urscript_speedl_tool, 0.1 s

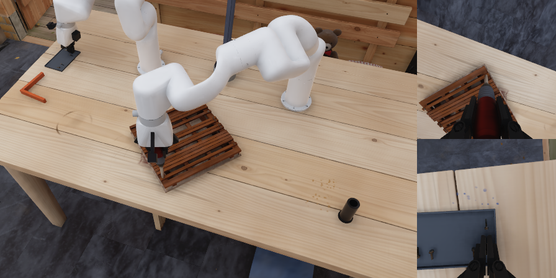R -653 1091 1415, -19 98 10, 43 -1 91, 2. L -163 917 688, -1 100 -1, -100 -1 -1, 32. Camera 1122, -1 78 62, 100 1 0

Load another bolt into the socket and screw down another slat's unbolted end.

speedl(in_tool([-0.001, -0.002, -0.006, 0.00, 0.00, 0.00]), a=5) # right
rq_move(255) # right
speedl(in_tool([-0.001, -0.005, 0.006, 0.00, 0.00, 0.00]), a=5) # left
rq_move(255) # left
